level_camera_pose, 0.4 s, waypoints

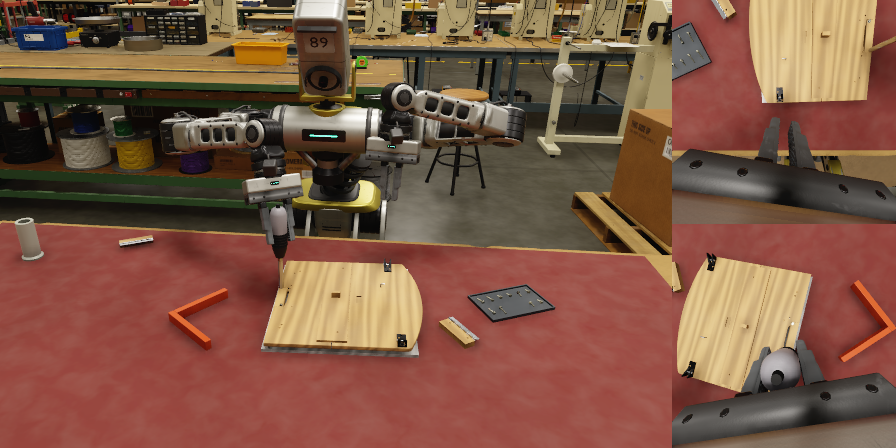R -110 484 982, 16 91 -39, -92 0 -38, 33. L 119 445 1116, -6 98 -20, -95 0 30, 14. Base. Camera 628, 0 42 91, 100 0 0
R473621495516591461408500462033 L530611529494598480405500530014 B500500500

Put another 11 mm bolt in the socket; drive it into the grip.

R473623495516591461408500462023
